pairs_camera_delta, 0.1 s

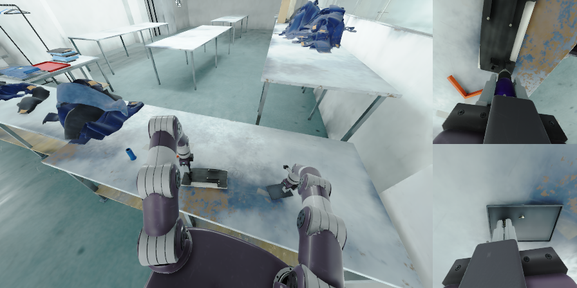R 454 298 945, 0 70 72, -94 26 -25, 6. L -179 144 895, 0 70 71, -1 71 -70, 37. Base. Camera 900, 0 -70 -71

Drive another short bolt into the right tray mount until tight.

R: position x=+0 y=+1 z=+2 rotation rx=-0.1 ry=-1.4 rz=-1.4 grip=+15 | L: position x=+0 y=+1 z=+1 grip=-37 | base forward=+0 left=+0 turn_left=+0.0
